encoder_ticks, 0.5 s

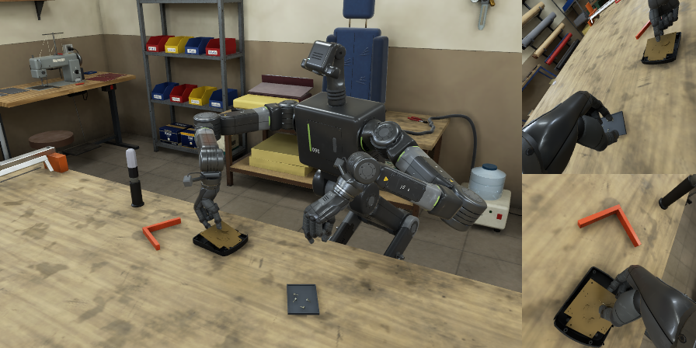R joints 98 24 -92 84 85 -93 138, 545 -77 49, -11 48 -87, 17 -85 -49, 13, tips 15 27 124, 15 67 125, 7 43 74, -10 40 66, -22 39 60. L joints 53 66 -26 119 75 -80 12, 471 288 135, 0 0 -100, -88 48 0, 10, tips 15 -29 125, 15 -65 125, 7 -44 74, -10 -40 66, -21 -39 60. Torso joints 182. Base. Camera 1239 922 734, -62 -69 -39, -74 67 -2
3163,2321,1004,3003,3012,986,3622,13,15,27,124,15,67,125,7,43,74,-10,40,66,-22,39,60,2647,2794,1757,3403,2906,1142,2187,10,15,-29,125,15,-65,125,7,-44,74,-10,-40,66,-21,-39,60,182,0,0,2048

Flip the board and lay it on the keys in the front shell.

3147,2327,999,3006,2999,999,3621,13,15,27,124,15,66,125,7,44,73,-10,40,66,-22,39,60,2647,2794,1757,3403,2906,1142,2187,10,15,-29,124,15,-65,126,6,-43,74,-10,-40,66,-21,-39,59,182,0,0,2048
